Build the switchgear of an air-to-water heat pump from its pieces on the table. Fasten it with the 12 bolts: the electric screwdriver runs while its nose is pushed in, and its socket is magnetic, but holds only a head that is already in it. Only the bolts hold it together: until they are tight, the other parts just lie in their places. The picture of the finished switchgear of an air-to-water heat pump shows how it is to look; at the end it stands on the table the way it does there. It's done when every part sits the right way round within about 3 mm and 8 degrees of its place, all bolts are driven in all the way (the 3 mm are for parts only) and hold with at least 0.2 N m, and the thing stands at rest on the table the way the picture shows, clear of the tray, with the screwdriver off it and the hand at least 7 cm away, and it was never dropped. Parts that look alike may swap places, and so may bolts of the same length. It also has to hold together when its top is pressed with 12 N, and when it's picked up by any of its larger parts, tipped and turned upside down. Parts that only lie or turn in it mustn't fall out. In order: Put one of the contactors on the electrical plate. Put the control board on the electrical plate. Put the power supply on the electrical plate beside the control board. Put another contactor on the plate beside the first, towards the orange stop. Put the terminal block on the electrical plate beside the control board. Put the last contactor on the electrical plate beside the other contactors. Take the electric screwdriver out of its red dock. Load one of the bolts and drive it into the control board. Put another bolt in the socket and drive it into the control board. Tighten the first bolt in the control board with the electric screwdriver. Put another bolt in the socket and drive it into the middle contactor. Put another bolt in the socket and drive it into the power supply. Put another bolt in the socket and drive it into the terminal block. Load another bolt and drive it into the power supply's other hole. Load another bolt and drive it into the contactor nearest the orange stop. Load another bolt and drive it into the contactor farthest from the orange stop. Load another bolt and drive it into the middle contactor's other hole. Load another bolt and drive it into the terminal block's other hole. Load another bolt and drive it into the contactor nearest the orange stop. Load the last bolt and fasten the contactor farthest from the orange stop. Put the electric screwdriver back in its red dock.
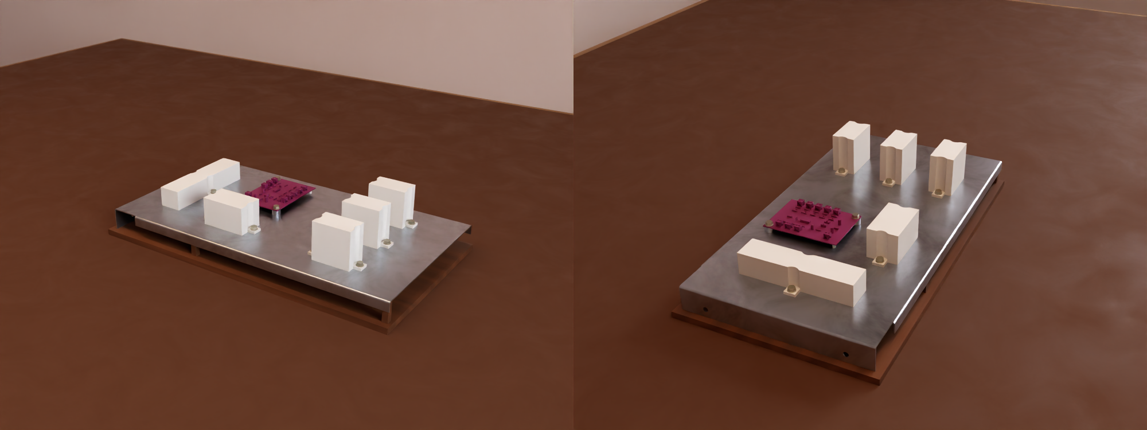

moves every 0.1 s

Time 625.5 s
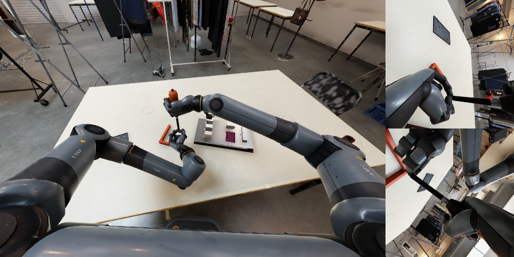C551 R476592359430509571430507429000t538556606i524536572m506535570r488531566e595579292 L487623350514487598577440481000t517460606i524449609m506456565r487458558e423581303

R494501493499480500500 L496499500501520500500
R494500491500477500500e476514507 L497499501500523500500
R495499491500476500500 L497498501500524500500
R496498492499477500500m500511487 L498498501500523500500
R496499492499479500500i501510484e476494514 L498498501500521500500t501498500i500504498
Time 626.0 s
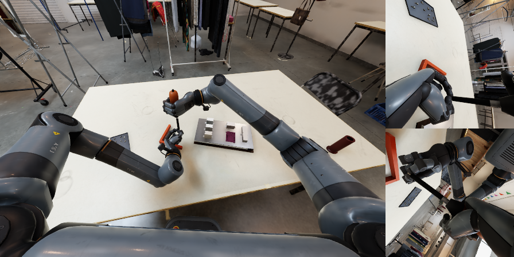C551 R473592355407508536464506407000t538556606i524536572m506535570r488531566e583586295 L487622348551486585563440452000t517460606i524450609m506456565r487458558e410568301

R498499494499487499500 L498498501500514500500
R499499498499495499500
hold
hold
hold
R500500499 L500500499
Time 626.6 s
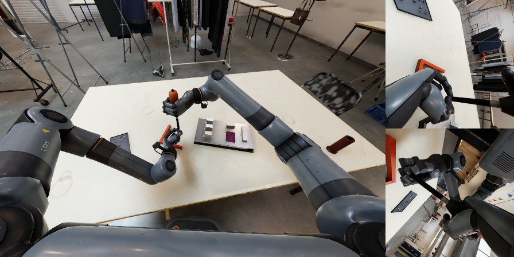C551 R472592354404508528472506404000t538556606i524536572m506535570r488531566e579584298 L487622348558486580559440446000t517460606i524450609m506456565r487458558e406563300

Lt501499500
L500500499i500503498m500500501r500500501
L500502500500498500500t501500500m500500502r500501502
L500504500500494500500i500502498
Rm500511488 L501506499499490500500m500500502r500501502
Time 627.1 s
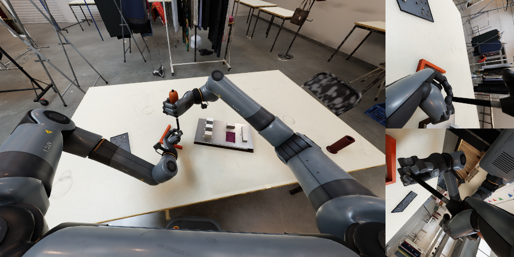C551 R472592354404508528472506404000t538556606i524536572m506535570r488531566e579584297 L487623348555486582561440449000t517460606i524450609m506456567r487459559e408565300

L501508499499487500500i500502499m500500502r500500502
L501508499500486500500
L502507499500486500500t500500501i500501500m500500501r500500501
L502505499500490500500m500500501r500500501
Lt500499500i500500499
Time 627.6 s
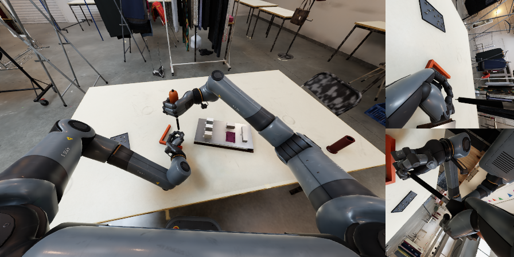C551 R472592354404508528472506404000t538556606i524536572m506535571r488531566e579584297 L487627349535487593571439464000t517460607i524451609m506456569r487459562e415575301

Lm500500501
hold
hold
Lr500501501
hold
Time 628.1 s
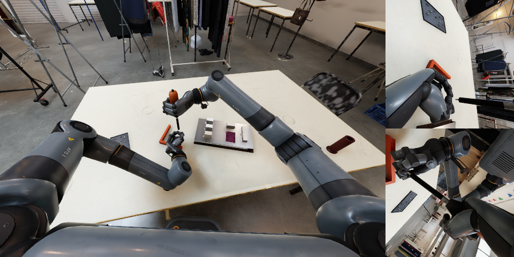C551 R472592354404508528472506404000t538556606i524536572m506535571r488531566e579584297 L487627349535487593571439465000t517460606i524450609m506456570r487459563e416576301

hold
hold
hold
hold
hold
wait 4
